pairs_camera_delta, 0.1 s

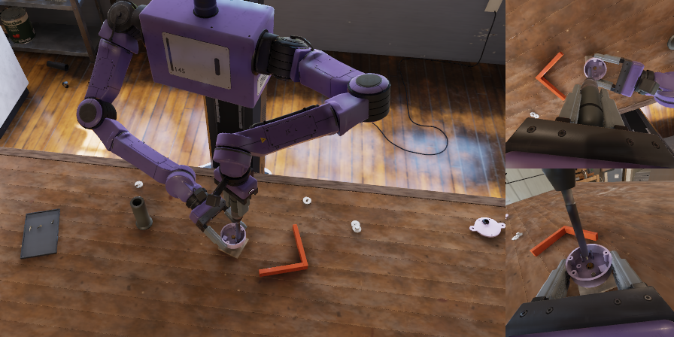R -56 184 1282, 70 71 -12, -67 58 -46, 68. L -38 90 1148, 1 61 79, -74 -53 42, 31. Base. Camera 1923, 0 -62 -79

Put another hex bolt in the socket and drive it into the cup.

R: position x=+0 y=-1 z=+0 rotation rx=+0.0 ry=+0.0 rz=-0.1 grip=-6 | L: position x=+0 y=+1 z=-2 rotation rx=+0.0 ry=-0.3 rz=-0.4 grip=-30 | base forward=+0 left=+0 turn_left=+0.0
